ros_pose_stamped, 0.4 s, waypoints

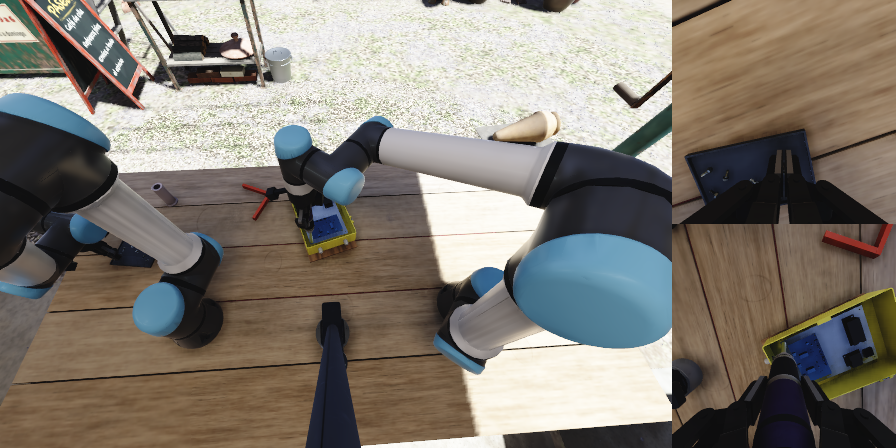R 302 58 214, 0 0 -100, 99 -16 0, 45. L 292 740 41, -2 1 -100, 35 94 0, 1. Camera -94 -4 847, 50 -3 -87, -6 -100 0
right_pose: {position: {x: 0.3025, y: 0.0577, z: 0.2140}, orientation: {x: 0.760, y: 0.650, z: -0.001, w: 0.000}}
right_gripper: {position: 0.0446}
left_pose: {position: {x: 0.2923, y: 0.7396, z: 0.0410}, orientation: {x: -0.180, y: -0.984, z: -0.004, w: 0.009}}
left_gripper: {position: 0.0014}

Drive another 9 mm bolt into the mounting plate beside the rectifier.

right_pose: {position: {x: 0.3025, y: 0.0574, z: 0.2165}, orientation: {x: 0.760, y: 0.650, z: 0.000, w: 0.001}}
right_gripper: {position: 0.0347}
left_pose: {position: {x: 0.2924, y: 0.7397, z: 0.0410}, orientation: {x: -0.180, y: -0.984, z: -0.004, w: 0.009}}
left_gripper: {position: 0.0000}
